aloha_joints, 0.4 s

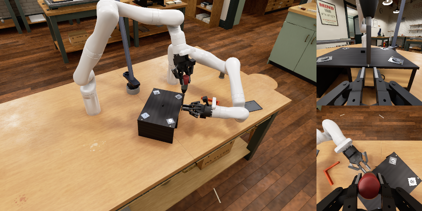R joints 40 31 -33 72 40 75 104, 447 101 325, 42 1 -91, 1 -100 0, 35. L joints -19 90 -55 55 -11 103 120, 470 122 133, -73 -68 -5, -68 73 0, 18. Camera 1112 -519 932, -62 42 -66, 54 84 2
[-0.333, 1.566, -0.951, 0.964, -0.200, 1.799, 2.093, 0.21, 0.700, 0.535, -0.574, 1.258, 0.704, 1.304, 1.807, 0.41]

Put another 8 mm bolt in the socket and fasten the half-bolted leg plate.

[-0.518, 1.479, -0.899, 1.037, -0.211, 1.681, 2.035, 0.21, 0.711, 0.447, -0.597, 1.314, 0.669, 1.344, 1.780, 0.30]
